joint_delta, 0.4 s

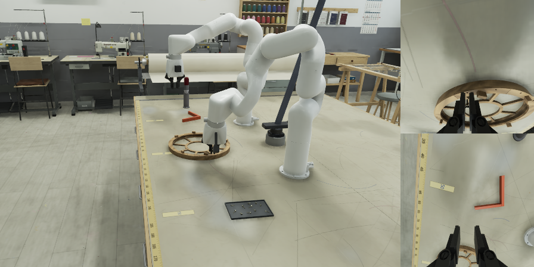R joints 28 -12 -39 126 -8 63 68, 469 -431 231, 0 0 -100, -97 -25 0, 24. L joints 46 -3 -24 154 40 30 67, 380 160 64, -4 -35 -94, 99 -16 2, 6. Camera 728 1462 645, -20 -91 -35, -98 21 2

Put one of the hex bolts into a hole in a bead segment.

R500500500500501500500500 L503510502501522491485494
